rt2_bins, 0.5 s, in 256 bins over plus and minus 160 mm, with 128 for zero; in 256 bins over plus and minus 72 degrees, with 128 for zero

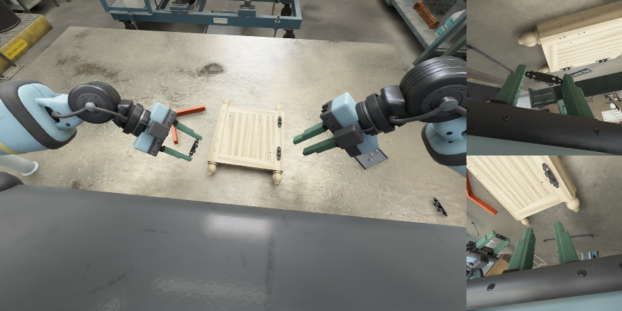R 407 -139 914, 1 58 -82, -43 -73 -52, 28. L 402 136 870, -2 -73 -68, 88 -34 34, 51. Base. Head 5 63. Camera 191 6 1249, 46 4 -89, 10 -100 0

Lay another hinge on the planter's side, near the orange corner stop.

0 132 185 132 139 104 154 191 136 48 134 106 162 147 143 128 128 128 128 128
